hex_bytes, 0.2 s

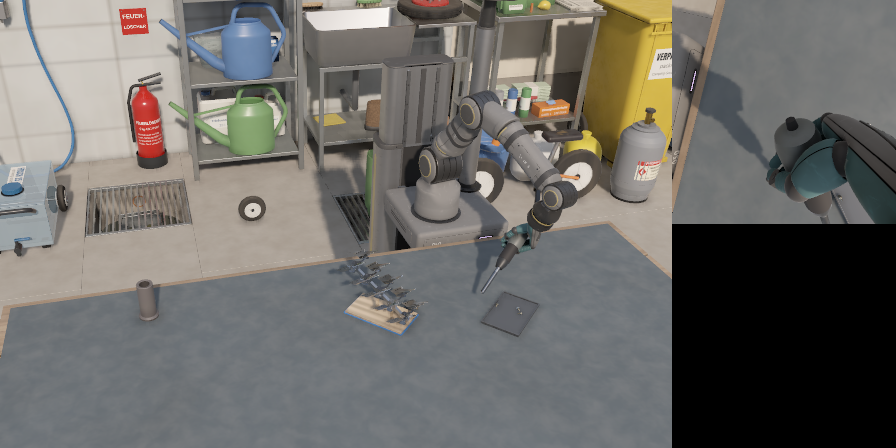R 448 970 1523, -79 50 36, 54 84 1, 0, tips 13 32 102, 17 44 103, 3 41 103. Base. Camera 1843, 1 52 86, 100 -1 0

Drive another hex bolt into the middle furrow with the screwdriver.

8518698489356E9819FFF800800800800800800800800800800800800
